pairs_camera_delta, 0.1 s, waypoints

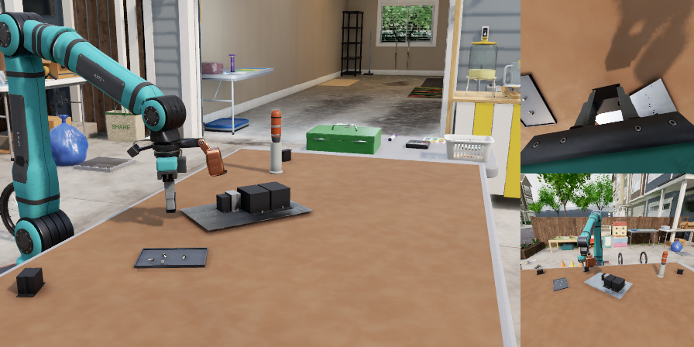R -224 72 1386, 3 97 25, -10 -24 96, 35. Camera 475, 0 -97 -25

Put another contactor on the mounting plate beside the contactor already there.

position x=+78 y=-16 z=+69 rotation rx=+0.3 ry=-19.8 rz=-5.6 grip=-34
